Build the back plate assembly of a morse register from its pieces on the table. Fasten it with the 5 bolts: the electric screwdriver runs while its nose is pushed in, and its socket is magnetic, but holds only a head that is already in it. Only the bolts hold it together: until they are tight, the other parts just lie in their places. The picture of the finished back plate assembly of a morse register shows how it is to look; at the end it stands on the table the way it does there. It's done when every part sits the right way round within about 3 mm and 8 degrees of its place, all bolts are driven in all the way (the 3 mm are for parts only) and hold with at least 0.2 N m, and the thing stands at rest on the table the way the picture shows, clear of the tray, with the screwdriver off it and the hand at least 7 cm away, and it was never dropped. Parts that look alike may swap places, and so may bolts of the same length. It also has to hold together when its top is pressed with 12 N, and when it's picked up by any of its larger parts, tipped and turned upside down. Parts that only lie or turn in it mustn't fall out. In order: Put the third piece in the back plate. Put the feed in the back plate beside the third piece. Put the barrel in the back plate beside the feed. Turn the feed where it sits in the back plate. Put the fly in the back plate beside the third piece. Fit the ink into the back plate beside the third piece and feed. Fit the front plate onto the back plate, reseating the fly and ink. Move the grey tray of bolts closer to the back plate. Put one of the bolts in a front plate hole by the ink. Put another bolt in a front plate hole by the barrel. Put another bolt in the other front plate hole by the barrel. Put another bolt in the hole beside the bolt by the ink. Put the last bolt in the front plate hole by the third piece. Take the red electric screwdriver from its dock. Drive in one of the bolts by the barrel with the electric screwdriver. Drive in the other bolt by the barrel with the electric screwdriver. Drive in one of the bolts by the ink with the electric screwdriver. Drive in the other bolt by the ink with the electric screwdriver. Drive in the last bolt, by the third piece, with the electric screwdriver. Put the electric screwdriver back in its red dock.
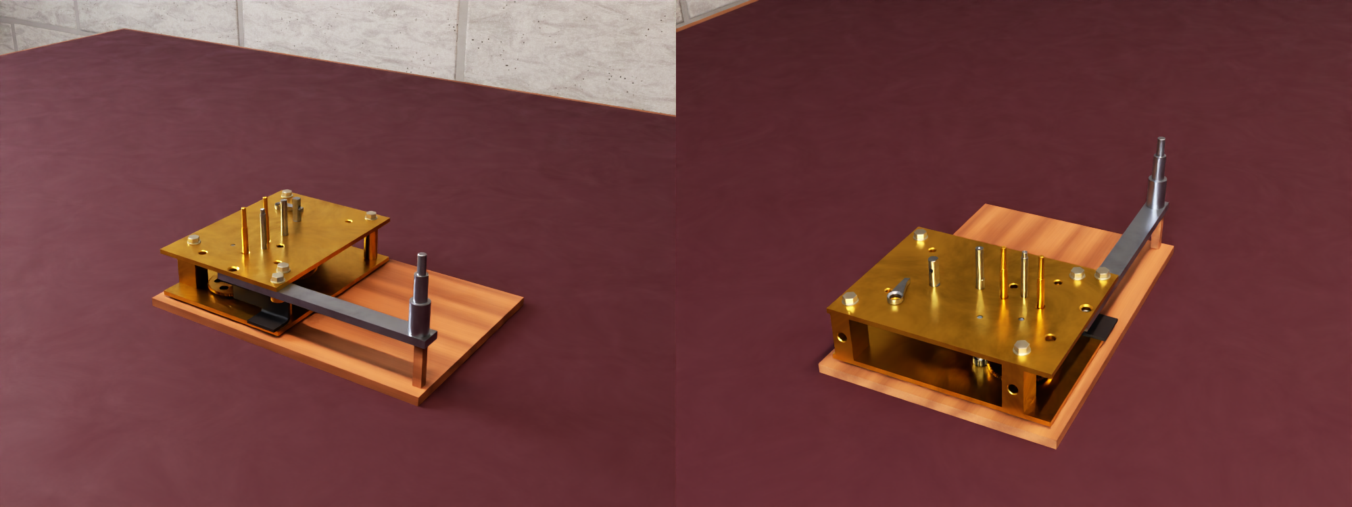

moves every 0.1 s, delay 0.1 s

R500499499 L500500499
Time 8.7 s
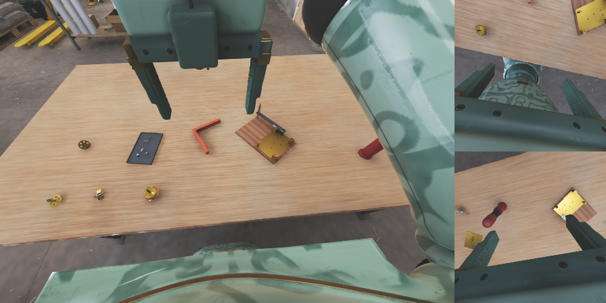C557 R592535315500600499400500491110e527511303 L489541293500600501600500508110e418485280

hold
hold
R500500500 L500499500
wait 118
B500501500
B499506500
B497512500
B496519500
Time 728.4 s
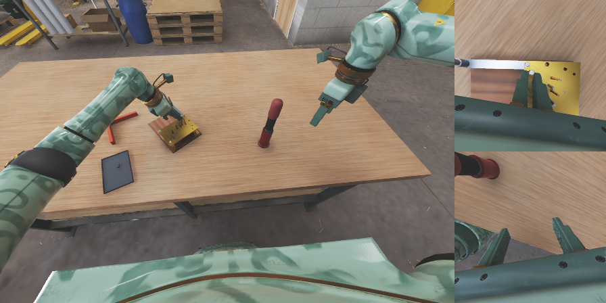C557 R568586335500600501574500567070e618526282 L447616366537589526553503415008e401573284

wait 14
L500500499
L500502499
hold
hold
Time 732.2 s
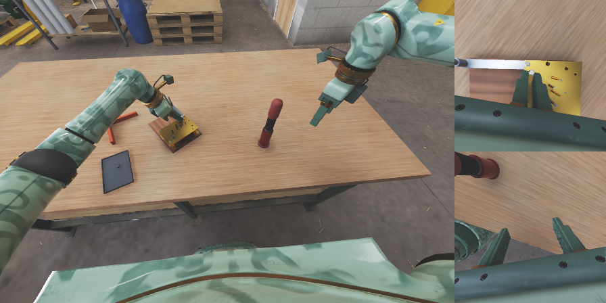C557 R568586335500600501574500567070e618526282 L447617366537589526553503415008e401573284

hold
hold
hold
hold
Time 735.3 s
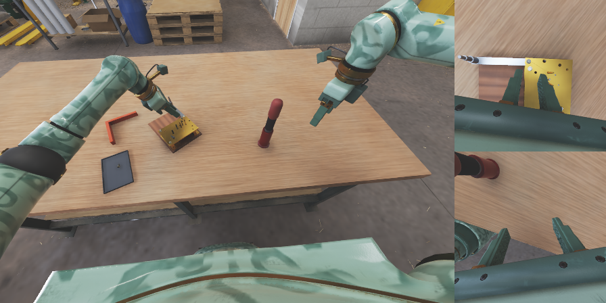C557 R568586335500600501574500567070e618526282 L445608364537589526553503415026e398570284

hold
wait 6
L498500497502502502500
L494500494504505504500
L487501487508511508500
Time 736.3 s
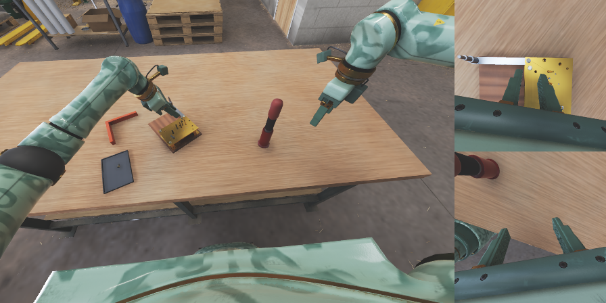C557 R568586335500600501574500567070e618526282 L445608364536590526551505414026e397570284

L480502481512517513500
L475503474515521517500
L471503470517524520500
L469504468517526522500
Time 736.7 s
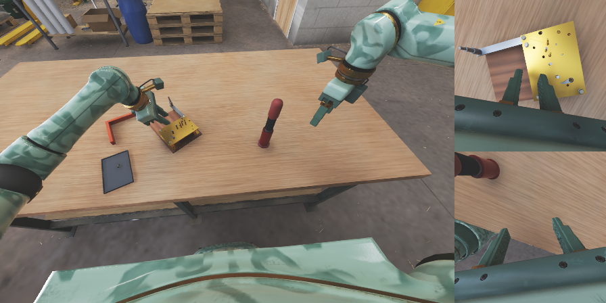C557 R568586335500600501574500567070e618526282 L436609355525590536524530408026e388572276

L469504468515527524500
L468503467514527526500
L469503468512526526500
L469503468511525527500
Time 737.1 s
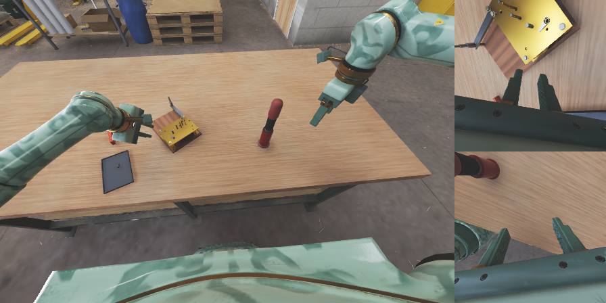C557 R568586335500600501574500567070e618526282 L422611341510586549473550418026e375571259

L469502468510524529500
L469502467508523530500
L469502467506523530500
L469503469505521530500
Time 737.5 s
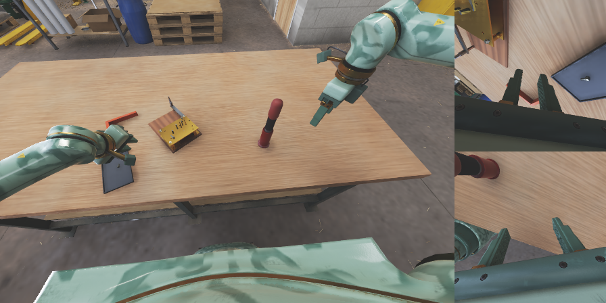C557 R568586335500600501574500567070e618526282 L409612328494579560428538442026e365563243

L471505470504519530500
L476508475503516525500
L482510481502512519500
L489510488501507512500
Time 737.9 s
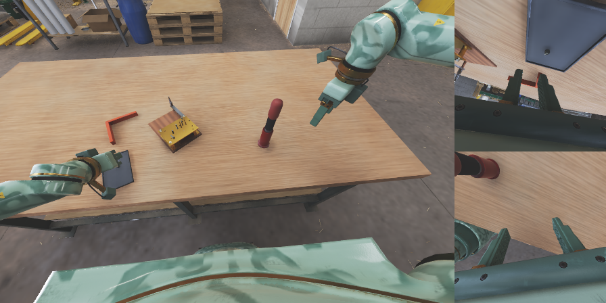C557 R568586335500600501574500567070e618526283 L398615316481571568406507466026e360554231

L495510494
L498507498500500502500
hold
hold
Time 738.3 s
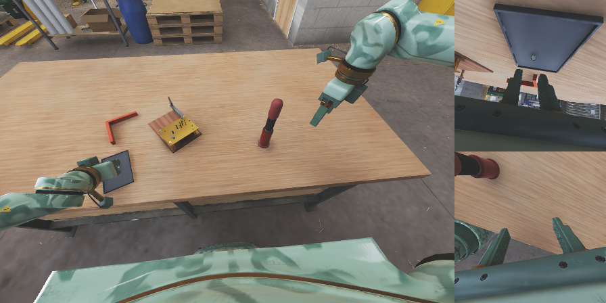C557 R568586335500600501574500567070e618526282 L396618314478568570404499471026e359553229

hold
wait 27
L500500500500500500491
L500502501
L499505502
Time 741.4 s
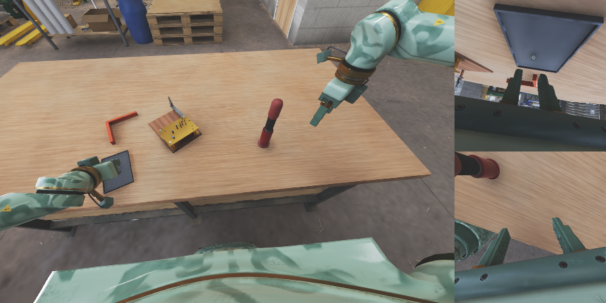C557 R568586335500600501574500567070e618526282 L396618314478569569405499470021e360553229

L499508503
L499509504
L499511504500501499500
L499510502
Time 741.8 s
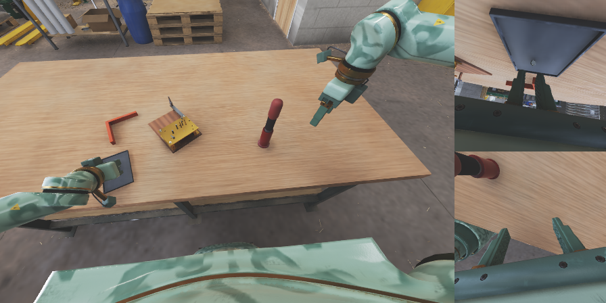C557 R568586335500600501574500567070e618526282 L396621315478569569405499470017e360556230

L499508501500500500500
L499506500
L500504500
hold
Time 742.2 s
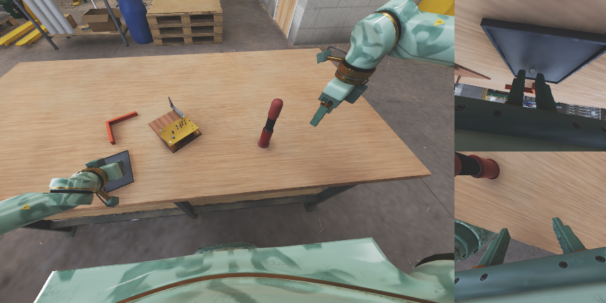C557 R568586335500600501574500567070e618526282 L395625316479569569404500471017e361558230

hold
L500500500500500500483
hold
hold
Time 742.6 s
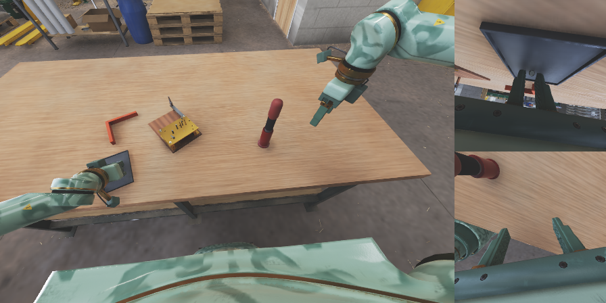C557 R568586335500600501574500567070e618526282 L395626316479569569404500471008e361558231

L500499499
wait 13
L500498500
L500493500
L501486500500500499500
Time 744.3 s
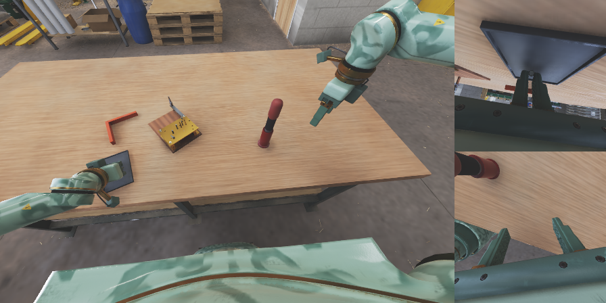C557 R568586335500600501574500567070e618526282 L395625316479569569404500471008e361558230

L504479501500499497500
L508475505499496494500
L516477510497493487500
L526483515496489480500
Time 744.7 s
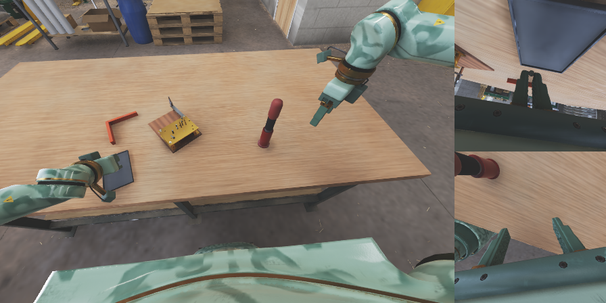C557 R568586335500600501574500567070e618526283 L398616318481571568406506467008e360555231

L534490519495485475500
L539495521493482472500
L542496523491480470500
L542496523490479471500
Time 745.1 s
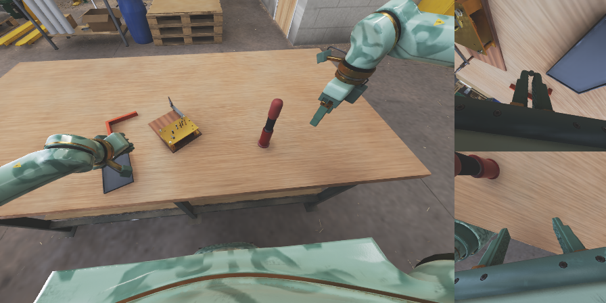C557 R568586335500600501574500567070e618526282 L412612326495581558425535445008e364562240

L542496523488478473500
L543496523486478474500
L543496523485477475500
L543495523484476476500
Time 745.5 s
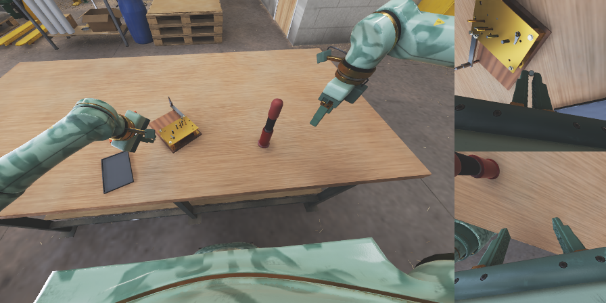C557 R568586335500600501574499567070e618526282 L431611336513589543464544418008e374571257

L542495522483476478500
L541495521482476480500
L540496521481477481500
L536498519482479484500
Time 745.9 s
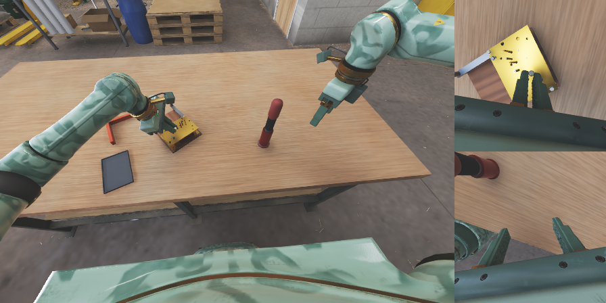C557 R568586335500600501574499567070e618526282 L449609346530592526508524403008e387573274

L529503515485483488500
L520508510490488492500
L510511505495493495500
L503510502
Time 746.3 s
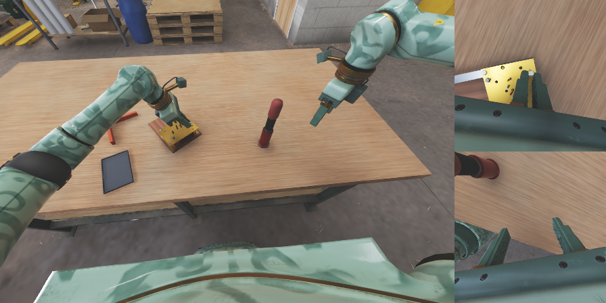C557 R567586335500600501574500567070e618526282 L460611351540591515532501405008e399573283

L500507501
L500504500500500500500
hold
hold
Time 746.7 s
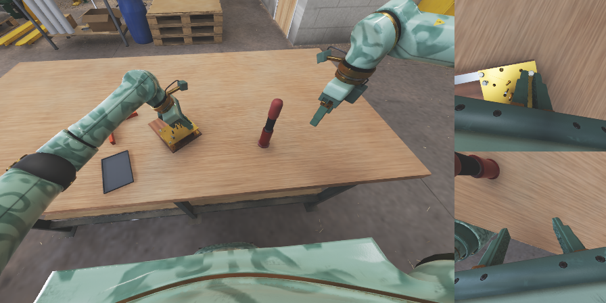C557 R568586335500600501574500567070e618526282 L460614352541590515533500406008e400574283

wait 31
L500500499500501500500
L500502499501502500500
L500503499502503500500
L500503499502504501500
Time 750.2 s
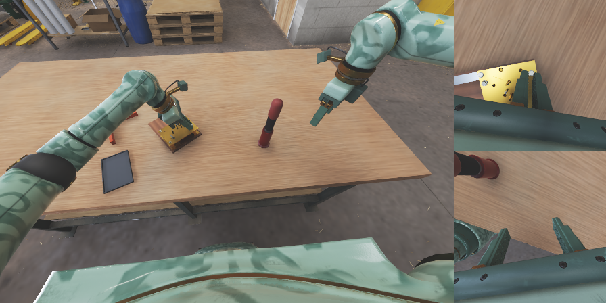C557 R568586335500600501574500567070e618526282 L460615352541590515532501405008e400575283

L500502499
L500501499501501500500
hold
hold
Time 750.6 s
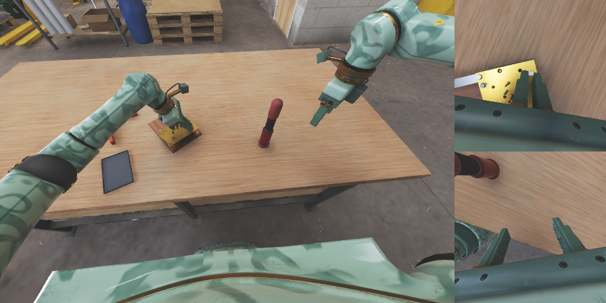C557 R568586335500600501574500567070e618526282 L460616352541590515528503404008e400575282

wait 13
L500500500
L500502500
L500503499
hold
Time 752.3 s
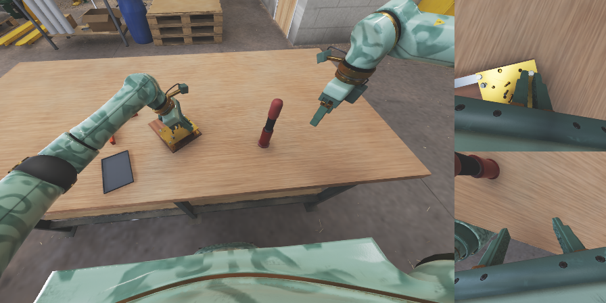C557 R568586335500600501574500567070e618526282 L460616352541590515528503404008e400576282

hold
hold
hold
hold
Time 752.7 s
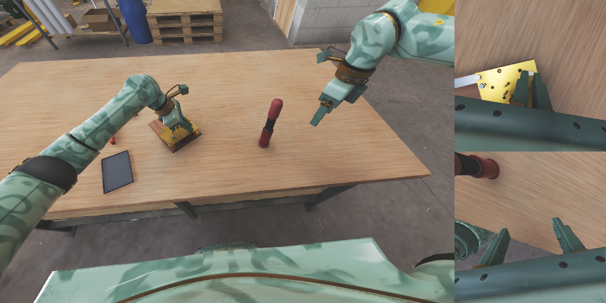C557 R568586335500600501574500567070e618526282 L460617352541590515529503404008e400576282

hold
hold
hold
hold
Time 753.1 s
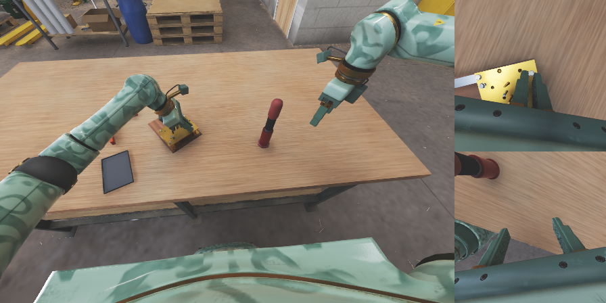C557 R568586335500600501574500567070e618526282 L460617352541590515529503404008e400576282

hold
hold
hold
hold
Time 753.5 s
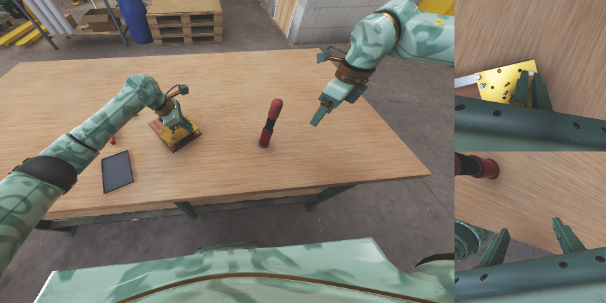C557 R568586335500600501574500567070e618526282 L460617352541590515529503404008e400576282

hold
hold
hold
L500500499500500500514
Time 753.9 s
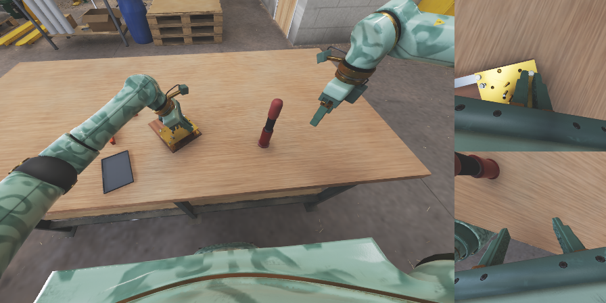C557 R568586335500600501574500567070e618526282 L460617352541590515529503404008e400576282

L500500499500500500506
L500499500
L499497500
L499495500
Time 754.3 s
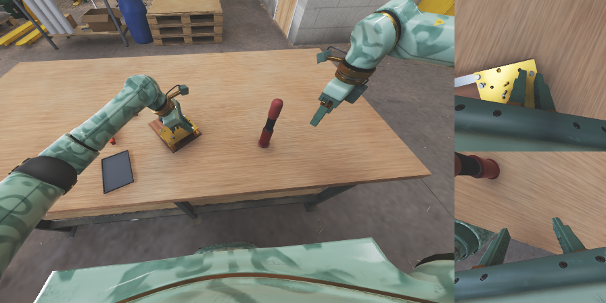C557 R568586335500600501574500567070e618526282 L460617352541590515529503404014e400576282

L498491499
L498487499500500500512
L497484499
L497484498
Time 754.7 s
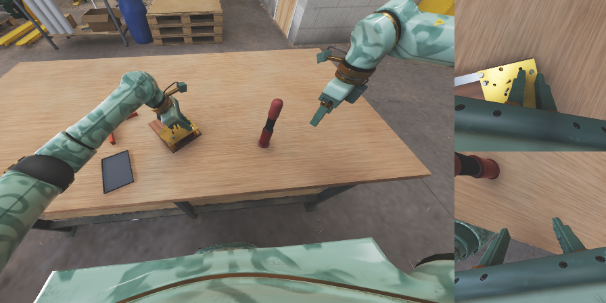C557 R568586335500600501574500567070e618526282 L459614351541590515529503404027e399575282

L498487498
L499491499
L499495500
hold
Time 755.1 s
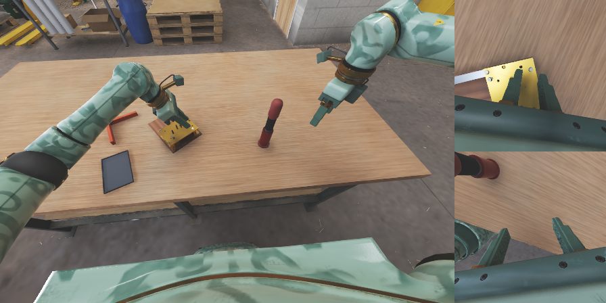C557 R568586335500600501574500567070e618526282 L458608351541590515529503404026e398572283

L500499499
hold
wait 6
L499499500499500501540
L497498500499500503540
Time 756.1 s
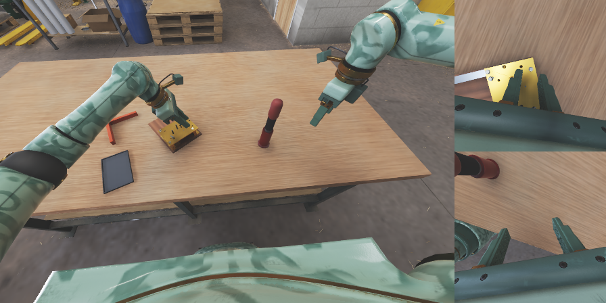C557 R568586335500600501574500567070e618526282 L458608351541590515528503404026e397572283

L495497500498500506539
L491496499496500510500
L487493500495500514500
L483491500494500517500
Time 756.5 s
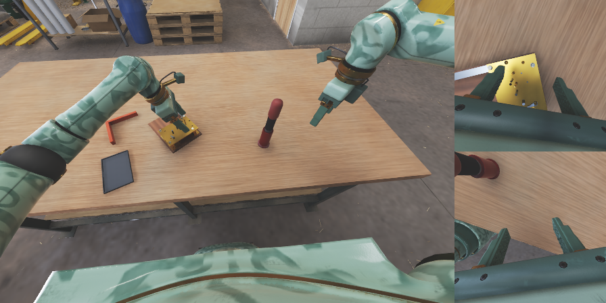C557 R568586335500600501574500567070e618526282 L456607351533594512528502404080e398568285

L482491500494500518500
L484492500494500516500
L488493500495500513500
L492495500497500509500
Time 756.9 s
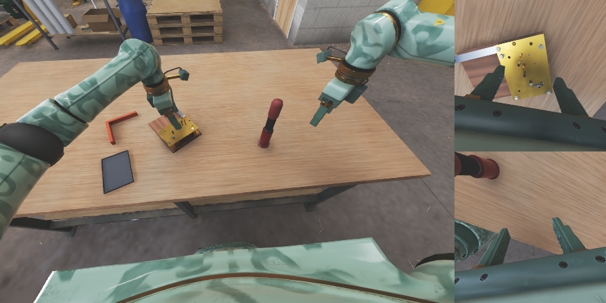C557 R568586335500600501574500567070e618526282 L449604351510599504528501404080e402559291

L495497500498500505500
hold
hold
hold
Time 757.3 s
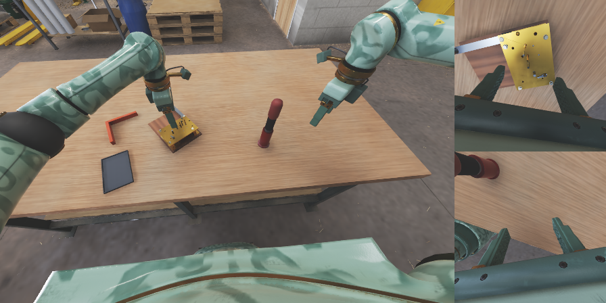C557 R568586335500600501574500567070e618526282 L446602351501600500528500404080e404556293

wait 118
R499497499
R499492499500501500500
R494486501500506500505
R485481502500514500500
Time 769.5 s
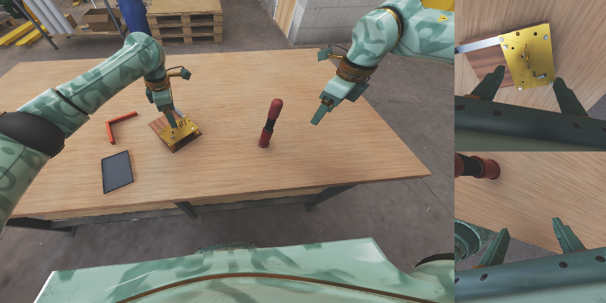C557 R567584335500600501575500566070e618525282 L446603351501600500528500404080e404556293

R475478504500524500500
R465478505500534500500
R458479507500541500500
R454481508500544500500
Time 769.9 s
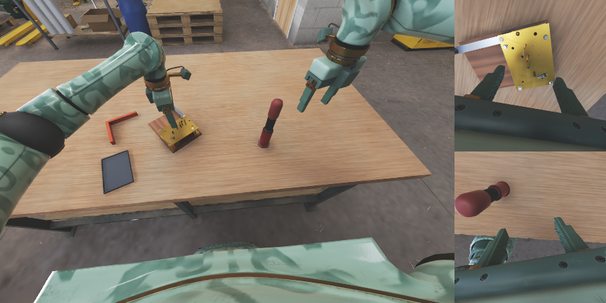C557 R555575337500600501595500532075e612522288 L446602351501600500528500404080e404556293

R455482507500543500500
R459484506500539500500
R468487505500532500500
R478491503500522501500
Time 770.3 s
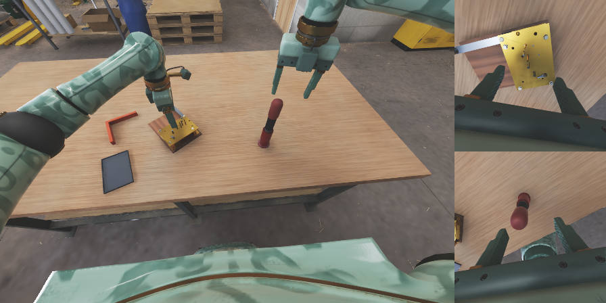C557 R537568340501600501596499472075e598519299 L446603351501600500528500404080e404556293

R488495501501512501500
hold
hold
hold
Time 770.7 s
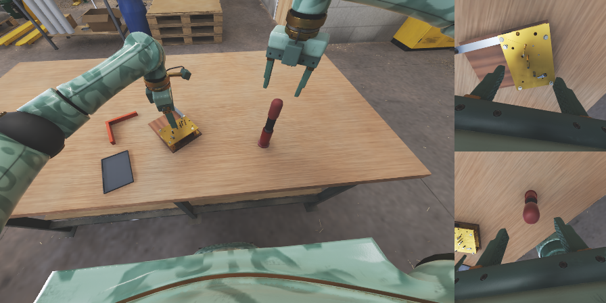C557 R532566341500600501590500457075e593518302 L446602351501600500528500404080e404556293

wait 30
R500501500
R501504500
R501509500
R501515499
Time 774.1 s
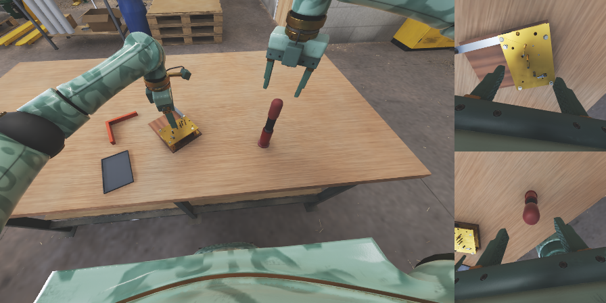C557 R533567341500600501591500458075e594519302 L446603351501600500528500404080e404556293

R502520499499500500487
R502524500
R501527499
R500527499
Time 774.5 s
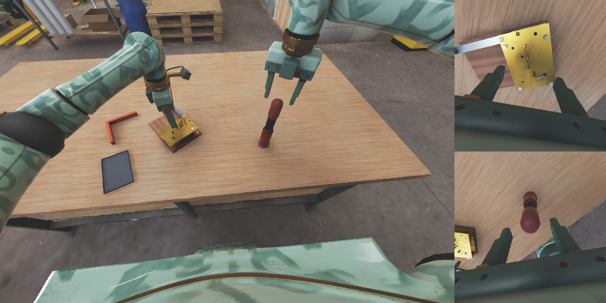C557 R533575341500600500591500458062e594523302 L446603351501600500528500404080e404556293

R500524499
R500522500
R500518500
R500512499
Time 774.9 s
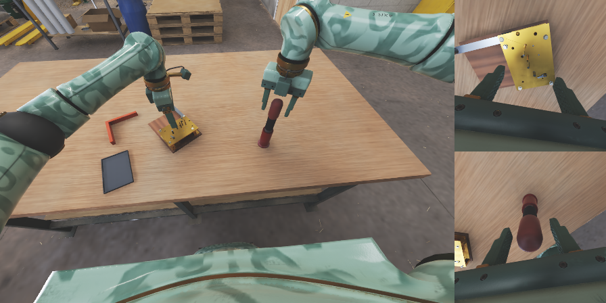C557 R533586341500600500591500458062e595530303 L446603351501600500528500404080e404556293

R500506499
R500502499
hold
hold
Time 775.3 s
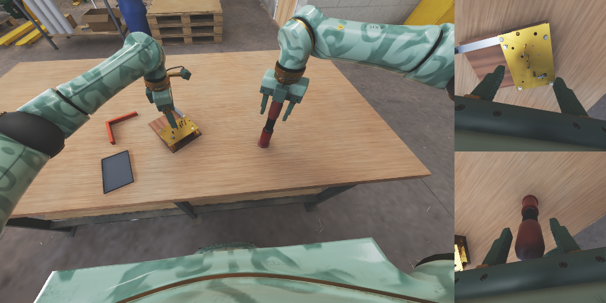C557 R533590341500600500591500458062e595532303 L446602351501600500528500404080e404556293

R500499500500500500460
R500499500500500500460
R500500499500500500460
R500500499500500500490
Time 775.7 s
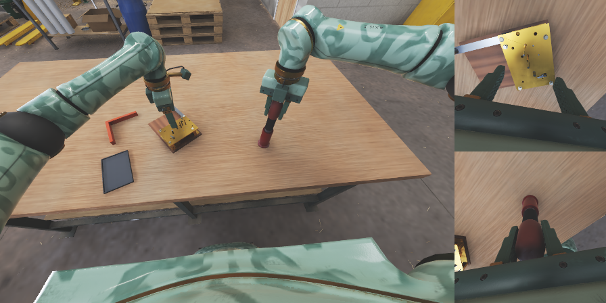C557 R533590341500600500591500458035e595532303 L446603351501600500528500404080e404556293

R500500499500500500490
R500500499500500500490
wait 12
R500498499
R500494499
R500487499
R500477499
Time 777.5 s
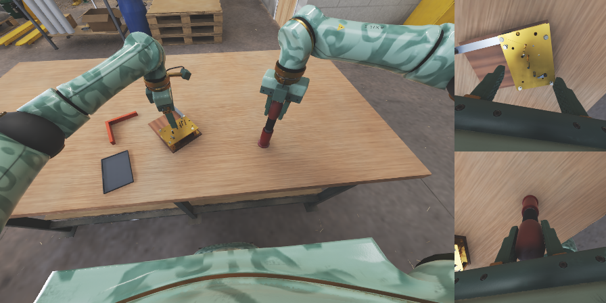C557 R533589341500600500591500458035e595531303 L446603351501600500528500404080e404556293

R500468500
R500463500
R500462500
R500465499 L500499499
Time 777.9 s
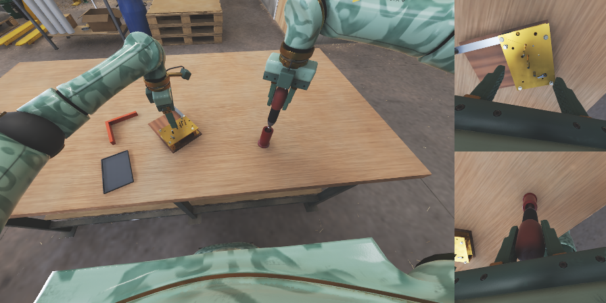C557 R533577341500600500591500458035e595525302 L446602351501600500528500404080e404556293

R500471499
R500480500
R500488500
R500494499
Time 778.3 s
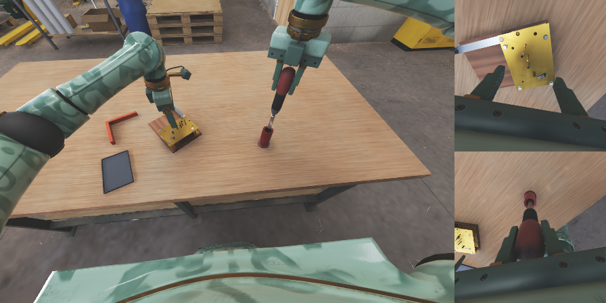C557 R533566341500600500591500458035e594518301 L446602351501600500528500404080e404556293

hold
hold
hold
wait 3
B500501500
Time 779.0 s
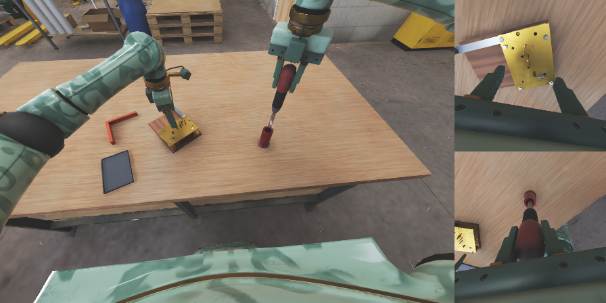C557 R533565341500600500591500458035e594518301 L446602351501600500528500404080e404556293

B502507500
B506516500
B511527500
B514536500
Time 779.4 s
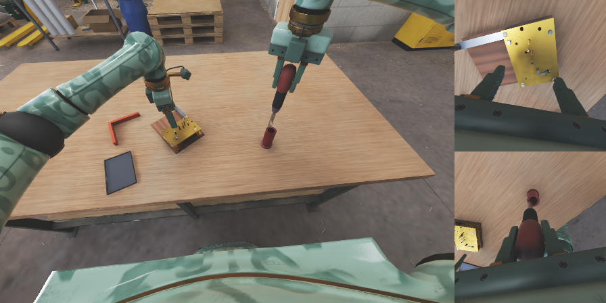C557 R533565341500600500591500458035e595518301 L446602351501600500528500404080e405556293

B516543500
B518548500
B519551500
B519551500
